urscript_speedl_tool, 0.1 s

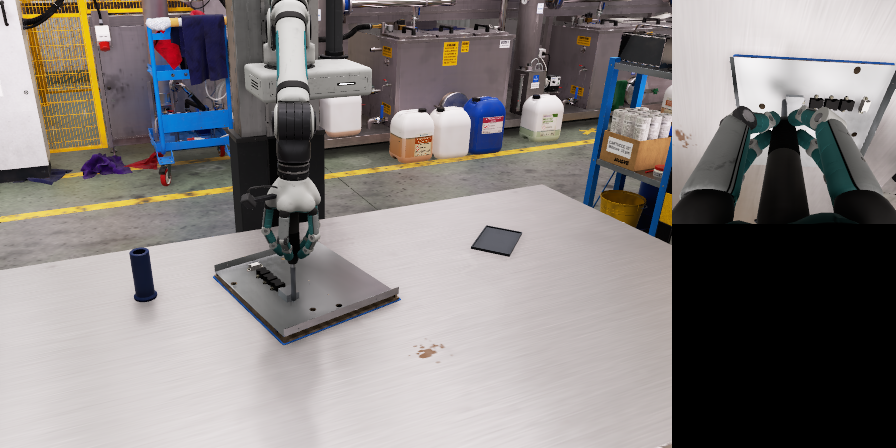R -84 514 1045, -3 100 -3, 28 4 96, 27, tips 0 -22 147, 21 -7 148, 12 17 147, -12 17 147, -20 -6 147. Base. Camera 650, 0 40 91, 100 0 0

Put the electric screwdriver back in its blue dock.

speedl(in_tool([0.000, 0.000, 0.000, 0.00, 0.00, 0.00]), a=5)
rq_move(239)
set_thumb([0.000, 0.096, -0.049])
set_index([-0.131, 0.046, -0.073])
set_middle([-0.076, -0.106, -0.078])
set_ring([0.063, -0.085, -0.076])
set_little([0.114, 0.038, -0.077])
set_base([0.000, 0.000, 0.00])
